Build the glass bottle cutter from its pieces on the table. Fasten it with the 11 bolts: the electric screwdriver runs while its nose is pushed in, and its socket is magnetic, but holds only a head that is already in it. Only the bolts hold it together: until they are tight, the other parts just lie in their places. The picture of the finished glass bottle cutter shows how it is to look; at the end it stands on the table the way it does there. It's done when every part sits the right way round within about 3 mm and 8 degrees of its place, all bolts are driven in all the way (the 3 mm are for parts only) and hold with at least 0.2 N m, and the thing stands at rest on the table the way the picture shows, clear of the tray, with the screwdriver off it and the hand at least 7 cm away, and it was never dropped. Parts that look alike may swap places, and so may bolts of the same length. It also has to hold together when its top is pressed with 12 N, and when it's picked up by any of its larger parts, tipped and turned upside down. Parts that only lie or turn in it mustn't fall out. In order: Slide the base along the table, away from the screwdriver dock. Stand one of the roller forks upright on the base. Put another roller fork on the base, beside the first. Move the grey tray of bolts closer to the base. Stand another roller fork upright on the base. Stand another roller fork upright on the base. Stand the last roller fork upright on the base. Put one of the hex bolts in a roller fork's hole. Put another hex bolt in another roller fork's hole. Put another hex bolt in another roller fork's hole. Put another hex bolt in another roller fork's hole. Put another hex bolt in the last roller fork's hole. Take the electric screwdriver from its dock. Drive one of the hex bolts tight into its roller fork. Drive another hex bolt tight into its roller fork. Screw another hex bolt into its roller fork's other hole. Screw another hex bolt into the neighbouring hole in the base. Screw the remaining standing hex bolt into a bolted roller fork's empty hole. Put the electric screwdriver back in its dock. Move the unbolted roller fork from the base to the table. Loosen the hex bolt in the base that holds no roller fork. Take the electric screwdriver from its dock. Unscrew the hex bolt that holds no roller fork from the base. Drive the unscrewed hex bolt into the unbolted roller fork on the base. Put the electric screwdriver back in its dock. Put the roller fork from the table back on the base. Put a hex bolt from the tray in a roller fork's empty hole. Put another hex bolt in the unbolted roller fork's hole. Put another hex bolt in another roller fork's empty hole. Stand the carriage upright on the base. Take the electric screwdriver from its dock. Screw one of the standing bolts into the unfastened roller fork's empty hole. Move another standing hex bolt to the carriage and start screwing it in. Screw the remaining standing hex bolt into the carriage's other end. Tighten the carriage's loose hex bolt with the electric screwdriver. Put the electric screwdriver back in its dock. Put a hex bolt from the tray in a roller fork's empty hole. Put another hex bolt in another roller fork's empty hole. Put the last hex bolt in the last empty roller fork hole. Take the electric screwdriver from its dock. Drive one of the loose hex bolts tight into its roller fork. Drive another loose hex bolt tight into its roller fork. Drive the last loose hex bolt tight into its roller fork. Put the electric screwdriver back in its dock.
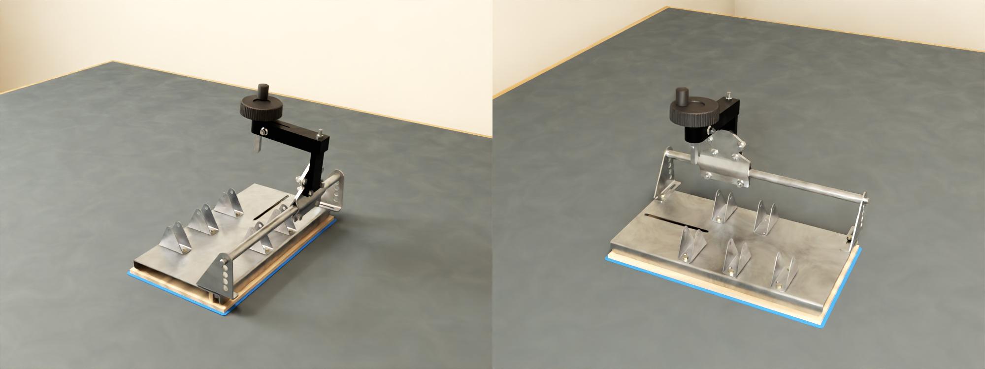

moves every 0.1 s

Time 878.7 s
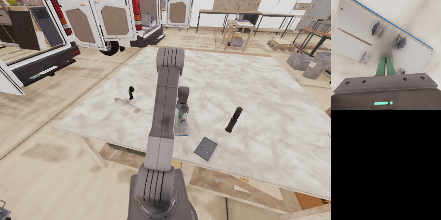C543 R528680419498600498449501586005e504549368

hold
hold
hold
hold
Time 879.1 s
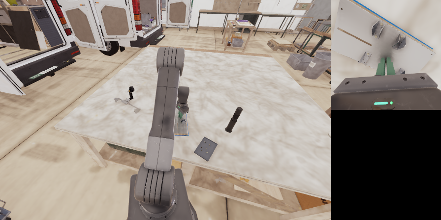C543 R528680419498600498449501586005e504549368

hold
hold
hold
hold
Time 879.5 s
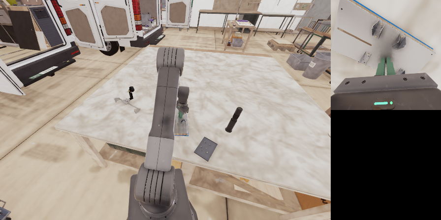C543 R528680419498600498449501586005e504549368

hold
hold
hold
hold
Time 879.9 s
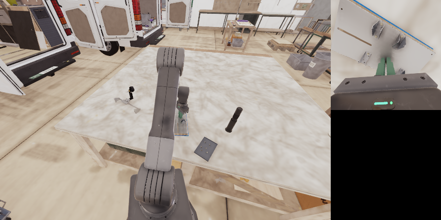C543 R528680419498600498449501586005e504549368

hold
hold
hold
hold
